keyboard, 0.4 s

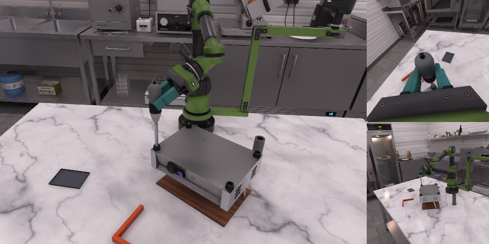R -71 337 647, -76 52 -39, -45 1 89, 36. Camera 666, 1 53 85, 100 -2 0

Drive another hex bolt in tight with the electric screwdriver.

> f1 w1 x36
